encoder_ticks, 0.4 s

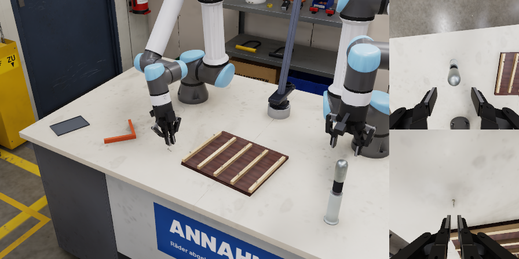R joints -4 7 134 146 74 -74, 489 -252 58, 10 27 -96, -94 34 0, 12. L joints -16 -4 102 98 90 -22, 540 417 293, 0 -1 -100, -10 -99 1, 63. Camera 1658 631 1026, -71 -46 -54, -54 84 -2
1998,2125,3577,3706,2888,1208,12,1864,2005,3205,3161,3069,1798,63

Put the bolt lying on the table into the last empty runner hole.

1892,2150,3649,3785,2744,1099,12,1865,2006,3204,3160,3071,1799,63
